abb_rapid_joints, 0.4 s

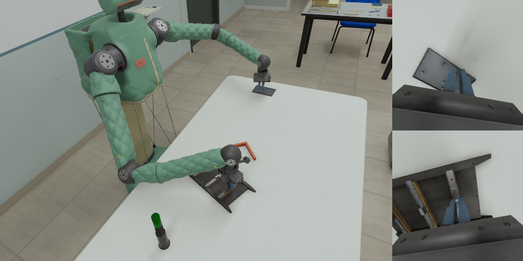R joints 32 30 -22 93 40 -111 135, 806 -339 35, 0 0 -100, 92 -38 0, 7. L joints 42 69 -56 103 72 -82 -40, 688 523 35, 0 0 -100, -94 -34 0, 11. Torso joints 689. Camera 1070 -1028 1011, -40 65 -65, 88 46 -8
T_ROB_R: MoveAbsJ [31.8,30.2,-22.4,93.2,40.0,-110.7,135.1], vmax, fine, tool0;
T_ROB_R: g_MoveTo 6.6;
T_ROB_L: MoveAbsJ [41.9,69.0,-55.5,102.7,71.9,-82.2,-40.2], vmax, fine, tool0;
T_ROB_L: g_MoveTo 10.6;
Set_torso [689.0];

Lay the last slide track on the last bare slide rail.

T_ROB_R: MoveAbsJ [30.6,27.0,-17.9,92.8,35.5,-113.3,131.6], vmax, fine, tool0;
T_ROB_R: g_MoveTo 0.0;
T_ROB_L: MoveAbsJ [41.9,68.9,-55.5,102.6,71.9,-82.3,-40.3], vmax, fine, tool0;
